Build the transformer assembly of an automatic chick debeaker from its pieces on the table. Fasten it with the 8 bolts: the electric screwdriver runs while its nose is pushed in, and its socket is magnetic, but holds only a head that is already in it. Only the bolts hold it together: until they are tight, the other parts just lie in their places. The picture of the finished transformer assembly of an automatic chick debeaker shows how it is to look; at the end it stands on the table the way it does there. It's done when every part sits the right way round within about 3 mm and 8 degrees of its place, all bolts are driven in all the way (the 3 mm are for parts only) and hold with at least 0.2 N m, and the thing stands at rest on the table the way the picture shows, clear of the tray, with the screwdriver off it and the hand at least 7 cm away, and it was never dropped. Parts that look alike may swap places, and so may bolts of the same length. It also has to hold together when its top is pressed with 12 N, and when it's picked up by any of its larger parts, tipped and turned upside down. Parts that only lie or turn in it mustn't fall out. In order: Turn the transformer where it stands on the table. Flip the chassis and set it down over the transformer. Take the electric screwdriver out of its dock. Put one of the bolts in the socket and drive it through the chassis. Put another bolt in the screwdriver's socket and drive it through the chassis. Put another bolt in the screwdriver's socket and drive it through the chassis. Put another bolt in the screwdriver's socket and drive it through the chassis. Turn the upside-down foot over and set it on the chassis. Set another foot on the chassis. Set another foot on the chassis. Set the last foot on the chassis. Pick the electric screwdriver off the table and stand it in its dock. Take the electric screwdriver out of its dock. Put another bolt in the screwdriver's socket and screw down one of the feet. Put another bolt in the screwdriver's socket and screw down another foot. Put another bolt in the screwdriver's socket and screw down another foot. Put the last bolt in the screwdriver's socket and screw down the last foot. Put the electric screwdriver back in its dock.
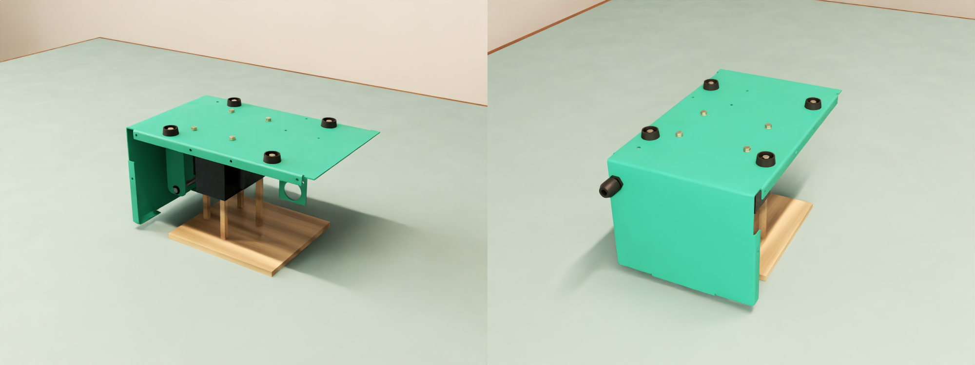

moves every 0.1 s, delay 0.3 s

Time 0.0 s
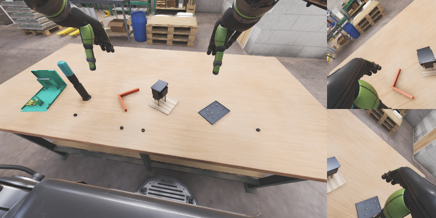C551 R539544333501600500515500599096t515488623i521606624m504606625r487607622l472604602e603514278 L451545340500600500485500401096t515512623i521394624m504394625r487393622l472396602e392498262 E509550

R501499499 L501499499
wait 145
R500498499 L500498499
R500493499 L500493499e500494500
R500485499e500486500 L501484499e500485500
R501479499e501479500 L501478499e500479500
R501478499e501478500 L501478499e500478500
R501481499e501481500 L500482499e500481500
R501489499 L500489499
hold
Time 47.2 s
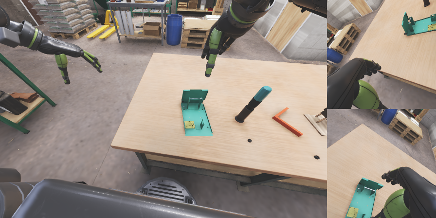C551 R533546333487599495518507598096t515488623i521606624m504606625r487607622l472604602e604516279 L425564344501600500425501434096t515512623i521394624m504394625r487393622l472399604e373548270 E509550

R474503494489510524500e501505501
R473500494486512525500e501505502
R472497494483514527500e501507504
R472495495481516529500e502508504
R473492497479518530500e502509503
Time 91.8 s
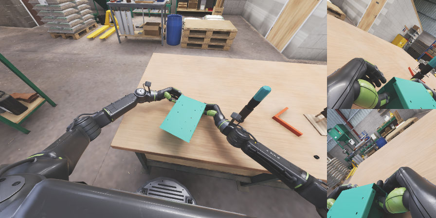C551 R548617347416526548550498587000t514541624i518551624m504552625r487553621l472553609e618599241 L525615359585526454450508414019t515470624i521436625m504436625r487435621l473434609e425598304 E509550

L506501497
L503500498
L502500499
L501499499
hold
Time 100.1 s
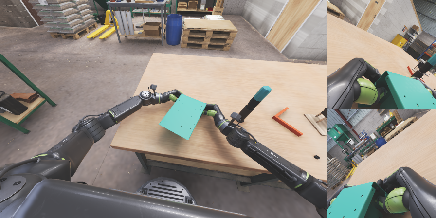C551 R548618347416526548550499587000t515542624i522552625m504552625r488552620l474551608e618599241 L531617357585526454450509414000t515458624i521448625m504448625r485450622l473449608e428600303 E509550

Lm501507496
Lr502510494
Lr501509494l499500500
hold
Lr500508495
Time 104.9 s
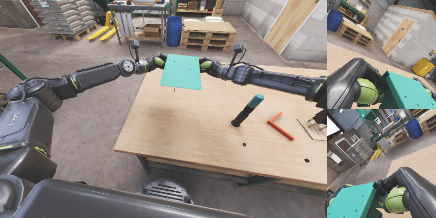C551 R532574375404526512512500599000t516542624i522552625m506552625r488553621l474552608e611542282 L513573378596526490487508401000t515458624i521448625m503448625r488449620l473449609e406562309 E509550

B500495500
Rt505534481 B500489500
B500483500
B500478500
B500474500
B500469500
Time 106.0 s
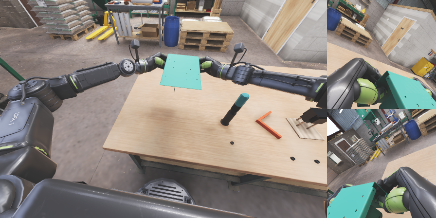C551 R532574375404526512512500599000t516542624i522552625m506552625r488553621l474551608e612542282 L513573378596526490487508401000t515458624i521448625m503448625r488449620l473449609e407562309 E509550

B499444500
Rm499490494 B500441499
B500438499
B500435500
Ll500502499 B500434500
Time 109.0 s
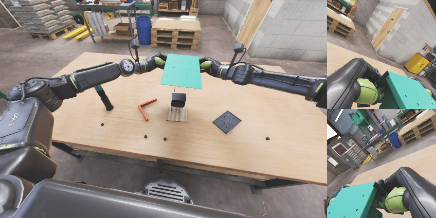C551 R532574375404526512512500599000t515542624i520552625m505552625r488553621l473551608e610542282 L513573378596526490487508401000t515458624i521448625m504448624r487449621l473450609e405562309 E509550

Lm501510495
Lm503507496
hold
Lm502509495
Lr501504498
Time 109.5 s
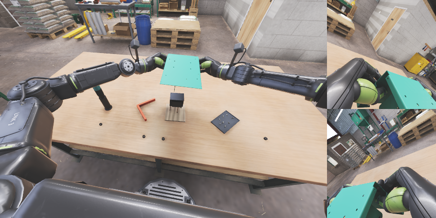C551 R532574375404526512512500599000t515542624i520552625m505552625r488553621l473551608e611542282 L513573378596526490487508401000t515458624i520448624m501449624r487449621l472450608e406562309 E509550

Rl502495498 Ll500501500
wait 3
L500499498
R500504498 L500503498
R500512498 L500511498
R500519499i500486494e498522502 L500519499r500503499e501524501
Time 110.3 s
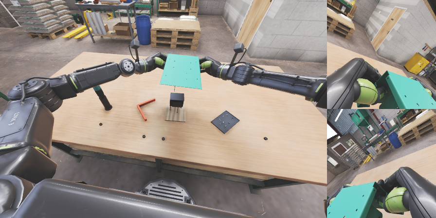C551 R532574375404526512512500599000t515542624i520552625m505552625r488553621l473551608e611542282 L513573378596526490487508401000t515458624i520448625m503448624r488449621l472450609e406562309 E509550

R500522499 L500522499e501527502
R500520499 L500520499l501501499
R499510499 L499510499r501504498e500514502
L499502498l501502499
Rm500490495r500498499
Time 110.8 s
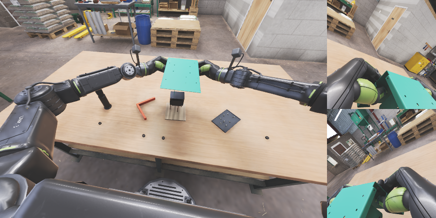C551 R532579375404526512512501599000t515542624i520552625m505552625r488553621l473551609e611547282 L513577378596526490487508401000t515458624i520448625m503448624r487449621l472450609e407566309 E509550

hold
hold
hold
hold
hold
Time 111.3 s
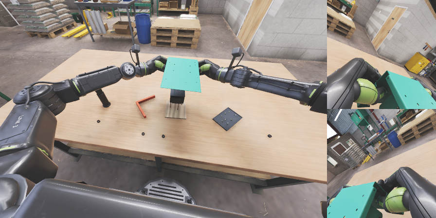C551 R532578375404526512512500599000t515542624i520552625m505552625r488553621l473551609e611546282 L513577378596526490487508401000t515458624i520448624m503448624r488449621l472450609e406566309 E509550

hold
hold
hold
L500498499
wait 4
Lr501503499
hold
Ri500486493
Lm502510495
hold
Ri499487494
Lm500511494
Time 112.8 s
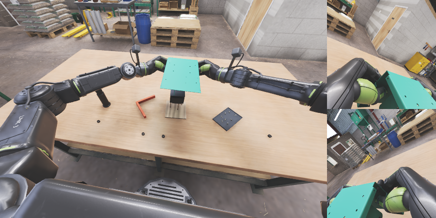C551 R532578375404526512512500599000t515542624i520552625m505552625r488553620l473551609e611547282 L513577378596526490487508401000t515458624i520448624m503448624r488449621l472450609e406566309 E509550

Rr500498500
hold
Lm503509495
Rr501497499 Lm503508496
Lm502509495
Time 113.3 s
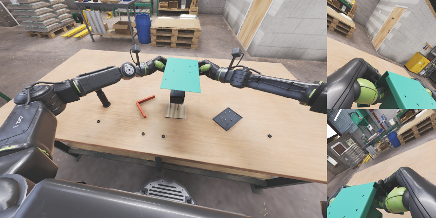C551 R532578375404526512512500599000t515542624i521552625m505552625r488553621l473551609e611546282 L513577378596526490487508401000t515458624i520448624m502449624r488449621l472450609e406566309 E509550

Lm501511494
Rr500497499 Lm501510494
Rl503495498
hold
Lm502509495
hold
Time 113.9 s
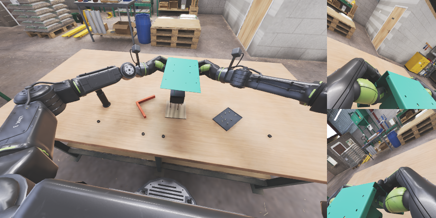C551 R532578375404526512512500599000t515542624i521552625m505552625r488553621l473551609e611546282 L513577378596526490487508401000t515458624i520448624m503448624r488449621l472450609e406566309 E509550

hold
Lm502510495
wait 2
Rl502495497 Lm501511494l501502500
hold
Lm500512493
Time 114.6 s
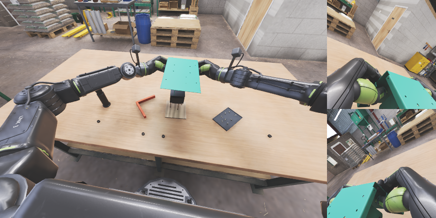C551 R532578375404526512512500599000t515542624i521552625m505552625r488553621l474551609e611546282 L513577378596526490487508401000t515458624i520448624m504448625r488449621l472450609e406566309 E509550

Lm498513492r500503499l501501499
Rr501496499 Lt505466481
Li499518491m497514492
Ll501502499
Rr500496498 Lt506466481m498513492
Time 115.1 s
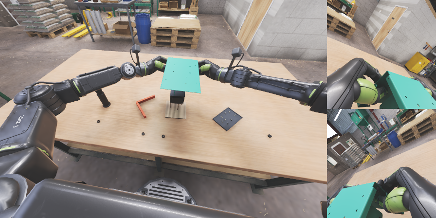C551 R532578375404526512512500599000t515542624i521552625m505552625r488553621l474551608e611546282 L513577378596526490487508401000t516458624i520448624m508449624r488449621l473450609e406566309 E509550

Lm500510494
hold
Lm500511493
Rl502496498 Lm502508496
Li499519490m502509495
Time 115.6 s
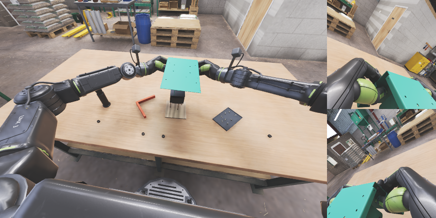C551 R532578375404526512512500599000t515542624i521552625m505552625r487552621l474551608e611547282 L513577378596526490487508401000t515458624i520448625m504448624r488449621l473450609e406566309 E509550

Lm500511493
Lm500511494r500504498
Rl501496498 Li499518491m500511494
hold
Rt505533482 Lm502508495r501503499
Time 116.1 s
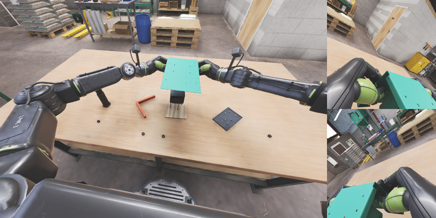C551 R532578375404526512512500599000t515542624i521552625m505552625r487552621l474551608e611547282 L513577378596526490487508401000t515458624i521448624m506448624r488449621l473450609e406566309 E509550

Li500520489m499512493
hold
Lm500511494
Li499518491m501509496
Lm502508496
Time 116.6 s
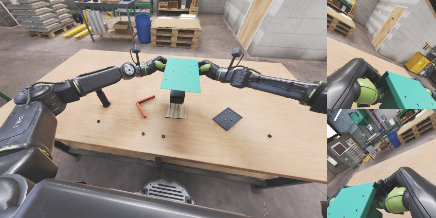C551 R532578375404526512512500599000t515542624i521552625m505552625r487552621l473551608e611547282 L513577378596526490487508401000t515458624i520448624m504448624r487449621l473450609e406566309 E509550

Lm502507496r501504498
Lm502508495l501501500
Lm501509495
hold
Ll501502499
hold
Lm502508496
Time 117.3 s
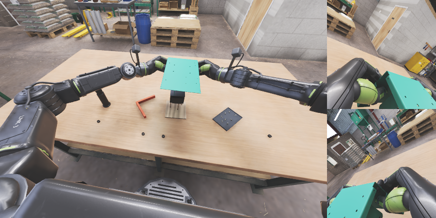C551 R532578375404526512512500599000t515542624i521552625m505552625r487552621l473551608e611546282 L513577378596526490487508401000t515458624i521448624m503448624r488449621l473450609e406566309 E509550

hold
Lm502509496
Rr501495498 Lm501510495
Ll500502499
hold
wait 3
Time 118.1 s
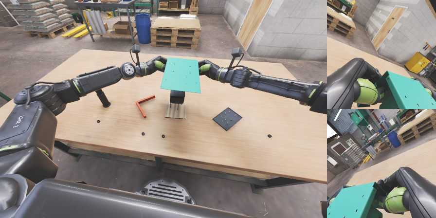C551 R532578375404526512512500599000t515542624i521552625m505552625r488552621l473551608e611547282 L513577378596526490487508401000t515458624i521448624m504448624r488449621l472450609e406566309 E509550

hold
hold
Ll501502500
hold
hold
Ll501501499
hold
hold
Ll501502499
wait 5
R500502501 L500501501
R500506504499500500500 L500506504
R500511508499499499500 L499512508499499499500
R501516513499499499500 L499517512499498499500
R500521517499499499500t504533482 L499522515500497499500l500501500
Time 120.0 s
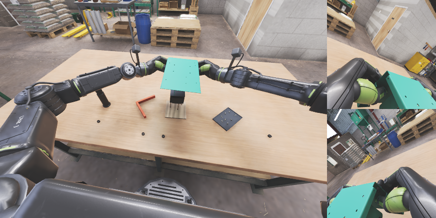C551 R532579376404526512512500599000t515542624i521552625m505552625r488552621l473551608e611547283 L513577378596526490487508401000t515458624i521448625m504448624r488449621l473450609e407567309 E509550

R500525519499498499500 L500526517500497499500i498518491
R500527516 L500528515499498499500
R500526513 L500527511499498499500i498517492l501502499
R500525507499500500500t505533482 L500526506i497515493
R500524503 L500525502t504466481i497516492l501502499
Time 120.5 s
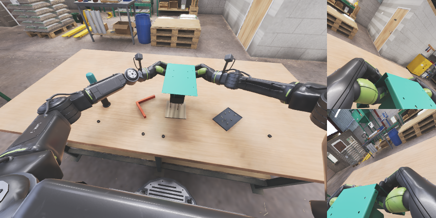C551 R532589384404528508509500600000t515542624i521552625m505552625r488552621l473551608e603552289 L513588386597525493491508401000t517458624i521448624m504448624r488449621l472450609e414580309 E509550

R500524500 L500525499t504467482i499519490
R500522499 L500524498l502502499
R500520498 L500521498i497515493
R500517498 L500518498i498516492
R501515497 L500515496t503466481i496514493
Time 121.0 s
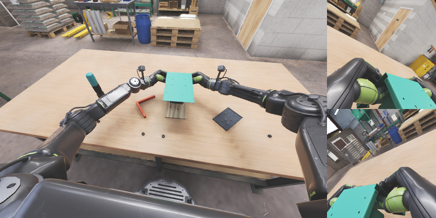C551 R532604388404528507508501600000t515542624i521552625m505552625r488552621l473551608e596562293 L513604390597524494492508401000t517458624i523448625m504448624r488449621l473450609e422593305 E509550

R500512496r501494497 L500513495e505506497
R500509496 L499510496t504467482i501522488r500504498
R500507496 L499508497t504467482
R500505497r501495498 L499505497i501521489
R500502498t506534482 L499502498i499518491r501503499
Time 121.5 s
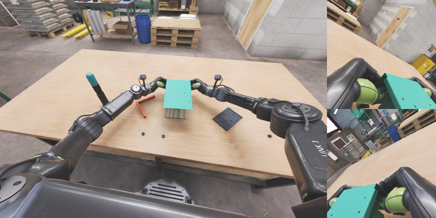C551 R532615387404528507508501600000t515542624i521552625m505552625r488552621l473551607e593570293 L513614389597524494492508401000t516458624i517448624m504448625r488449621l473450609e426600302 E509550

R500500498 L500500499t503466482i498517492
Rl501496499 Li499517491
Li498516492r501504498
Lt502466481i497515492
Li499519490
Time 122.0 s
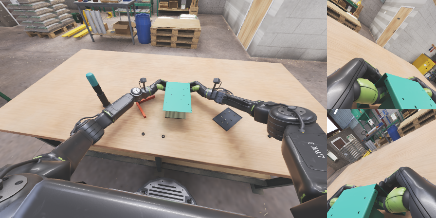C551 R532618386404528507508500600000t515542624i521552625m505552625r488552621l473551607e593572293 L513618388597524494492508401000t517458624i522448625m504448625r487449621l473450609e427601301 E509550

Lt503467482i501521489l501501499
Li500520490
Rl501496498 Li498517491r500504498
Li499518491
L499498498i498517491
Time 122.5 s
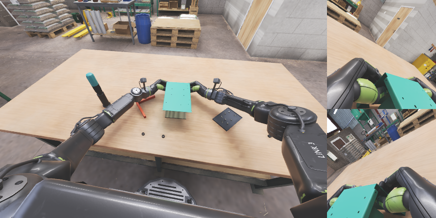C551 R532618386404528507508501600000t515542624i521552625m505552625r488552621l473550608e593572293 L513618388597524494492508401000t516458624i521448624m504448625r488449621l473450609e427601301 E509550

R499498498 L499498497500499500500t502467481l500501500
R499498498500500501500 L499498497500499501500
L499497497501499501500i497515493
R499498499500500501500
R499498499500500500500 Ll501502499
R500498499500500500500 L500499499501500500500t502468482i498518491
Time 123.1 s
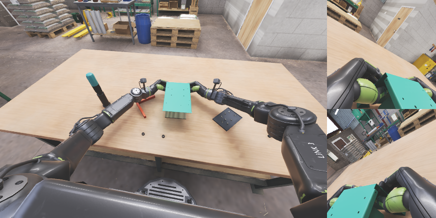C551 R532618386404528507507500600000t515541624i521552624m505552625r488552621l473550608e593572293 L512617388597525495493508401000t516458624i523448624m504448625r487449621l473449609e426601301 E509550

R500498499501500500500 Li499519490
R500499499 L500499499501500500500i498518491
Li497517492l501501500
Lt501468482i498518491
Li497517492
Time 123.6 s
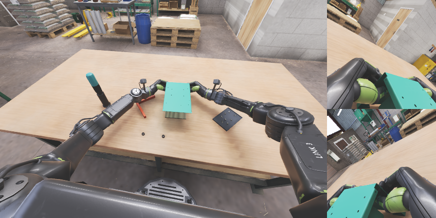C551 R532618386404527507507498600000t515542624i521552625m505552625r488551621l473550607e592573293 L512617388597525496493510401000t516457624i522447625m504448625r487449621l473450608e426602300 E509550

Ri499487494 Li497516492m501510494
L500498499t501467482i495514493
Li493510496
Ri500486494 Li494513494m502509495
Ri500486493 Lt502468482i498520490
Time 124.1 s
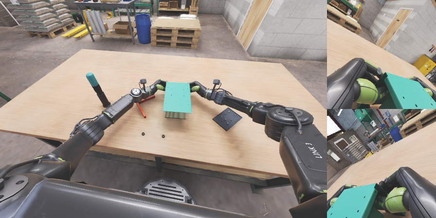C551 R532618386404527507507498600000t515542624i520552624m505552625r488551621l473550607e592574293 L512618388597525496493510401000t517458624i528448625m503449624r487450621l474450609e427602300 E509550

R499498499501500500500t504528487i499489495m500493496r500496498l500497499 L500499499t501474487i497516493m502509496
Rt501511496i497495498m500497499r500499499l500499500 Lt500490496i499506498m500503498r500501499l500501500
Rt499499500i499501500m500501500r500501500l499501500 Lt500501500i501499500m499499500r500499500l500499500
Rt500497500i499503500m500503500r500503500l499502500 L500500499500500500500t500503500i501496500m499497500r500497500l500497500
Rt499493500i500507500m500506500r500506501l499507500 Lt500507501m499495501r500494500l500493500
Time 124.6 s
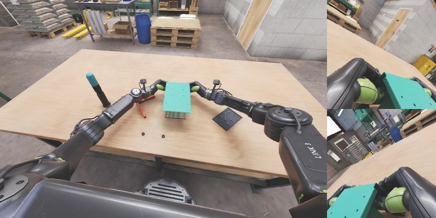C551 R532618386404528507507497600000t516541624i522552625m505552624r488551621l474549607e592574293 L512617388597525496493511401000t515457624i521446625m504448625r487449621l473449609e427602300 E509550

Ri499504500m500504500l499508501 Ll500495500
Ri500502501m499503501r500504500l499507501 Lt500503500m500498500l500494500
Ri500501501r500502500l499505501 Lt500502500i499500500m501499500r501498501
Rl500503501
Rm500501500
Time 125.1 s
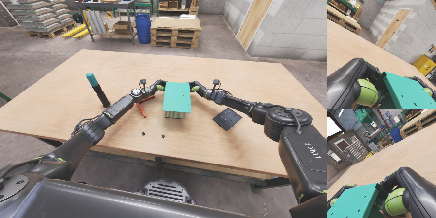C551 R532618386404527507507497600006t515536624i520557624m505557624r488557621l473557608e592574293 L512618388597525496493511401005t515462624i522442625m503443625r487443621l473443609e427603300 E509550

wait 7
Rt500504500i500495500m500495500r499496500l500495500 Lt500496500i500504500m500505500r500505500l500504500
hold
Rt500504500i500494500m500495500r500495500l500495500 Li500505500m500505500r500506500l500504500
Rt500504501i501500500m500496500r500496500l500496500 Lt500497501i500499500m500504500r500504500l500504500
Rt500502500 Lt500497501i500499500m500500499
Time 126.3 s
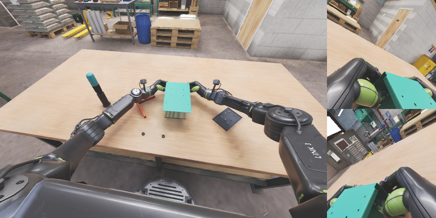C551 R532618386404527507507497600004t515537624i521556626m504556625r487556621l472558609e592574293 L512618388597525496493511401002t515462624i521444625m504445625r488444622l473442609e427603300 E509550

Rt501511496i500492497m500497498r500494500l500494500 L500498498t501491496i499507497m500503498r500505500l500505500
Rt503525487i498483493m500494496 Lt503476488i499515494m501507496
Rt505537478i498477489m501490494r501494497l500497500 Lt505465478i498521490m501512494r501507497
Ri499480490m501490495r502493497l501498499 Lt504468481i498520491m501511495r501507496l500502500
Rr502495497 Lr501505497l500501500
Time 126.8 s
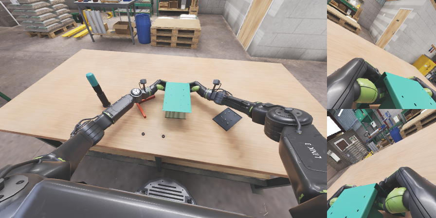C551 R532618386404527507507497600000t515542624i521552625m504552625r487551622l472551609e592574293 L512618388597525496493511401000t516457624i521447625m504448625r487450623l472449609e427603300 E509550

Rt504531482 Lr501505497
Rt504531481l500499500
Rr500496498 Lt504470481r501505498
R499497498 Lr501504498
R499496498 L501497498
R499495498 Lr501505498
R499495497499500500500 L501496498i497520489l501502499
